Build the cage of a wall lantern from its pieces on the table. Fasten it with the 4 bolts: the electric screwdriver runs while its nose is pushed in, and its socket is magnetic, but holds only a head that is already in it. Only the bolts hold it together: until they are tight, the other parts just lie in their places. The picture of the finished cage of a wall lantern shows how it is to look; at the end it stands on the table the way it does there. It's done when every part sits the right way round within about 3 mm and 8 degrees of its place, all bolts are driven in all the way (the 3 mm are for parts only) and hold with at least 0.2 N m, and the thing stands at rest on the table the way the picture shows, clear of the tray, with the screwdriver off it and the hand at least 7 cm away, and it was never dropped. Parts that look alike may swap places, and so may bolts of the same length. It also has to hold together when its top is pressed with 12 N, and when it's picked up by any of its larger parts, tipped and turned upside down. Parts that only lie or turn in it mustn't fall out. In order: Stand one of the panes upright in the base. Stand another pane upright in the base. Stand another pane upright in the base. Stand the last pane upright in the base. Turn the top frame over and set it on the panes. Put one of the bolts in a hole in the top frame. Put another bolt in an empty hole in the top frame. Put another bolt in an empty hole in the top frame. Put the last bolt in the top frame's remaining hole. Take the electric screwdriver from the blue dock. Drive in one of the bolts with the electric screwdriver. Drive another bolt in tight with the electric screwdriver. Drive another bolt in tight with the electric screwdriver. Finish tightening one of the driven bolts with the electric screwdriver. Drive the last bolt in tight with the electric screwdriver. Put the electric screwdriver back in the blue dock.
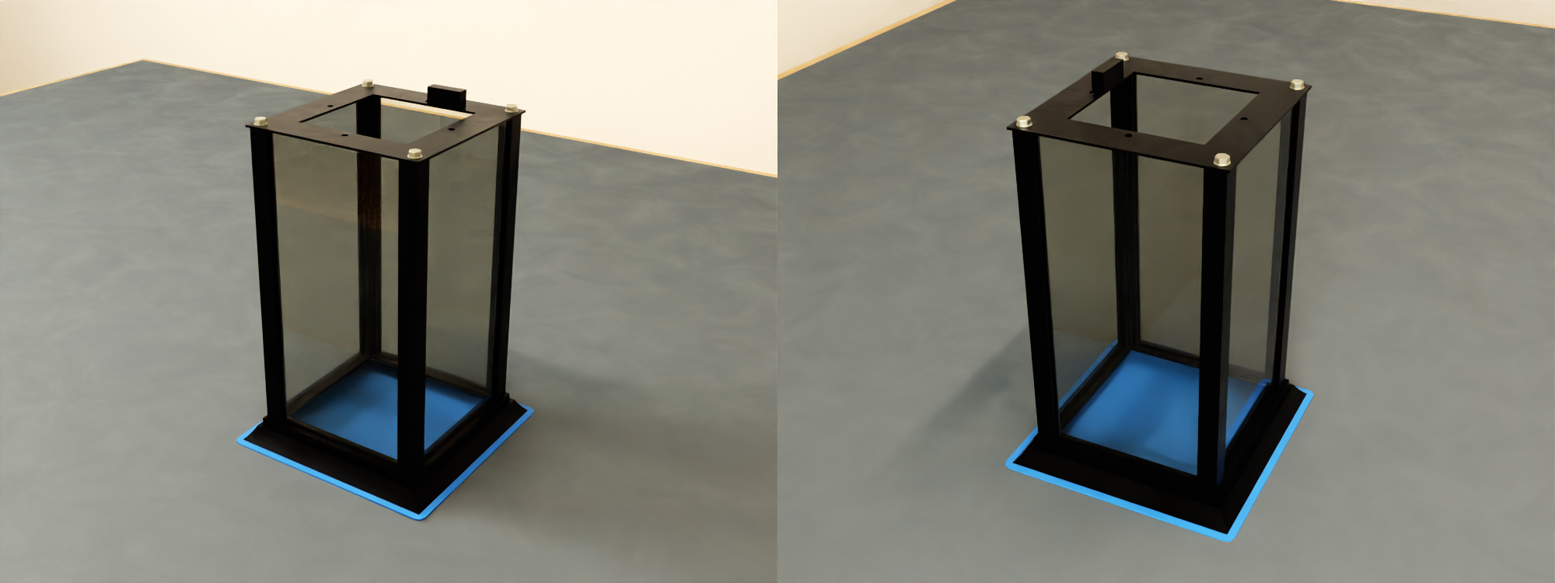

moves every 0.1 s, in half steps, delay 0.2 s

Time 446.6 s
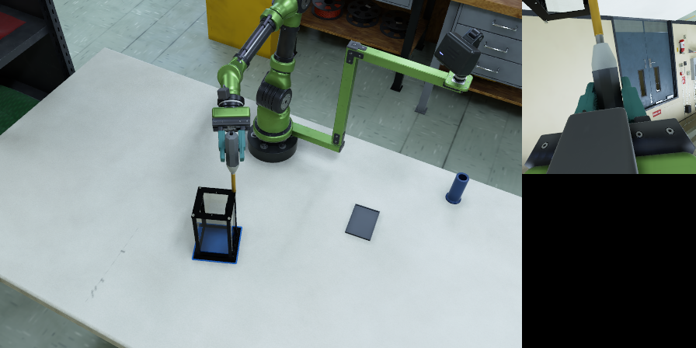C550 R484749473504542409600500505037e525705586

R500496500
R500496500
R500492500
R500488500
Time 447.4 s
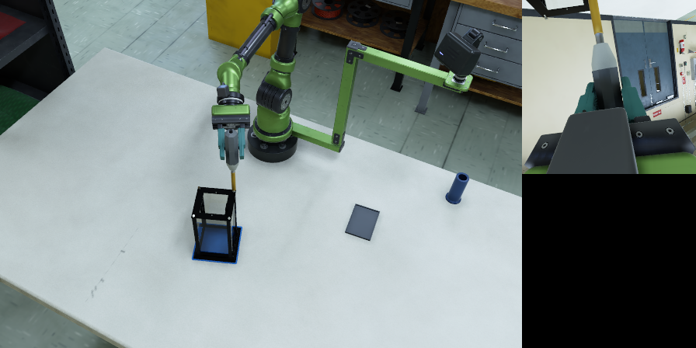C550 R484747473504543410600500505037e526705586

hold
R500496500
hold
hold
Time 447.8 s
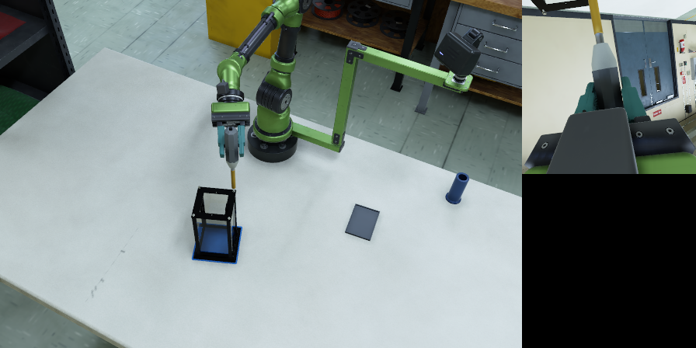C550 R484745473504543410600500505037e526705586

hold
hold
hold
hold
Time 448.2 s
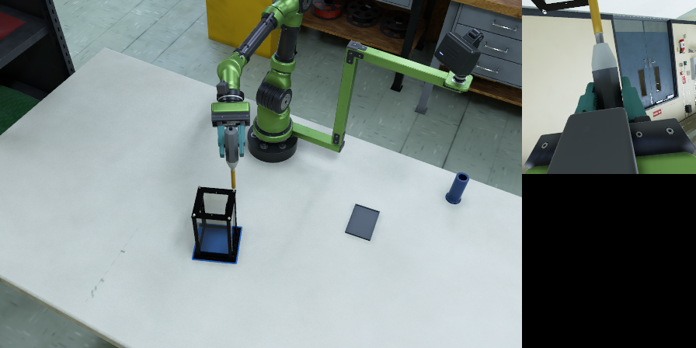C550 R484745473504543410600500505037e526705586

hold
hold
hold
hold
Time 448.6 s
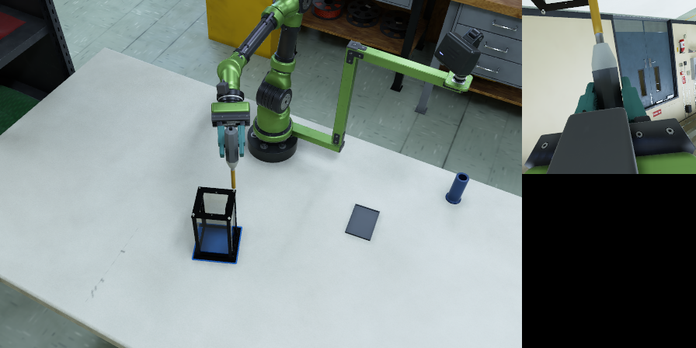C550 R484745473504543410600500505037e526705586

hold
hold
hold
hold
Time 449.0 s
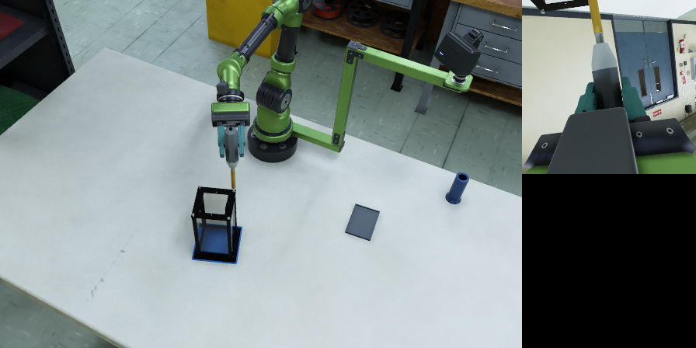C550 R484745473504543410600500505037e526705586

hold
hold
hold
hold
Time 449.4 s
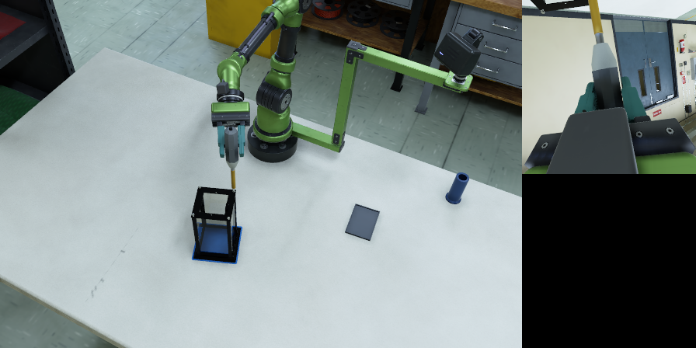C550 R484745473504543410600500505037e526705586

hold
hold
hold
hold
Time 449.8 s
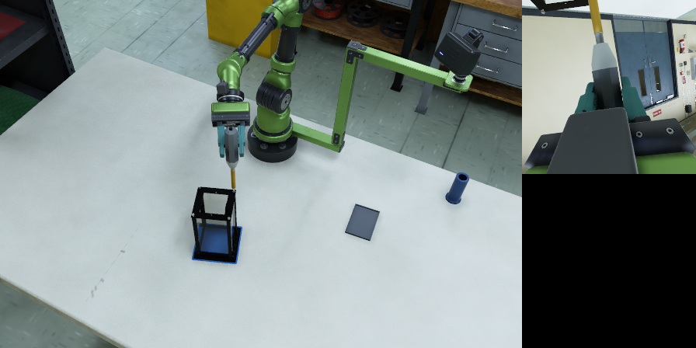C550 R484745473504543410600500505037e526705586

hold
hold
hold
hold
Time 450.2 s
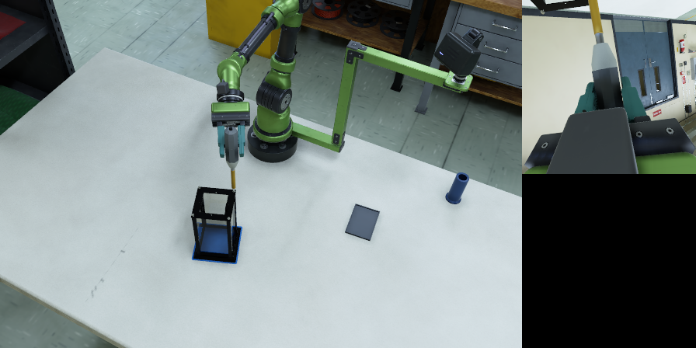C550 R484745473504543410600500505037e526705586

hold
hold
hold
hold
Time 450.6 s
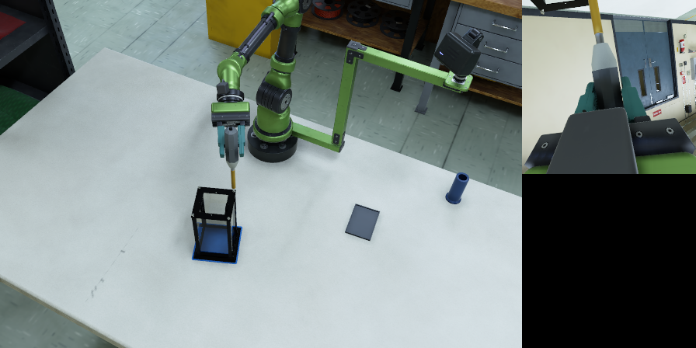C550 R484745473504543410600500505037e526705586

hold
hold
hold
hold
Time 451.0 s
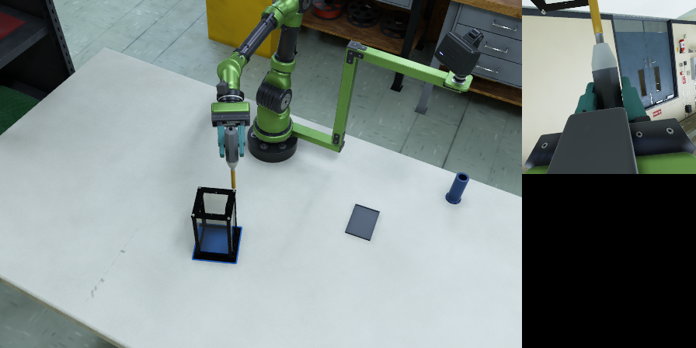C550 R484745473504543410600500505037e526705586

hold
hold
hold
hold
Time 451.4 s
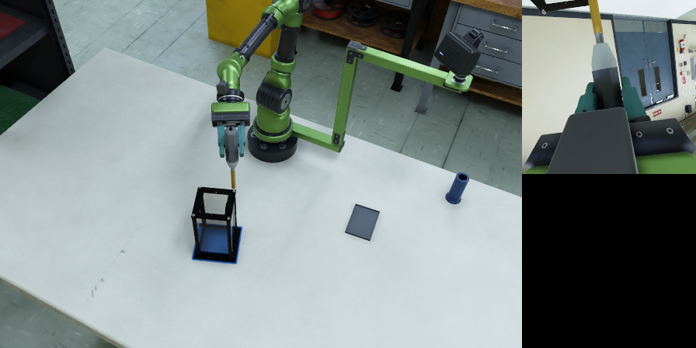C550 R484745473504543410600500505037e526705586

hold
hold
hold
hold
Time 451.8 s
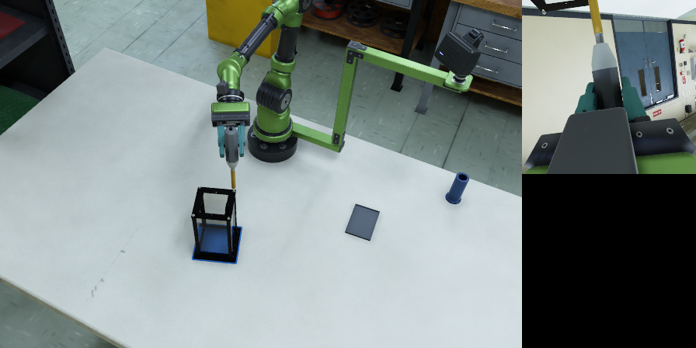C550 R484745473504543410600500505037e526705586

hold
hold
hold
hold
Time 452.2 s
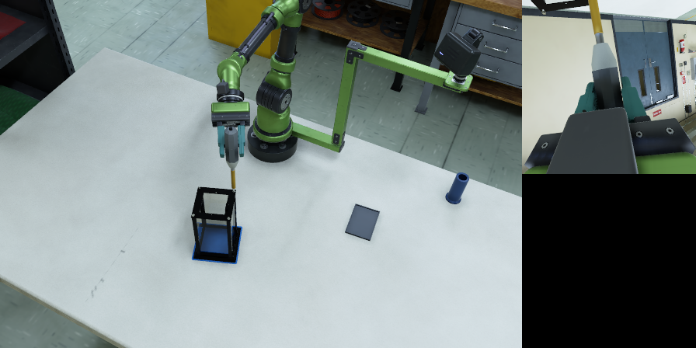C550 R484745473504543410600500505037e526705586

hold
hold
hold
hold
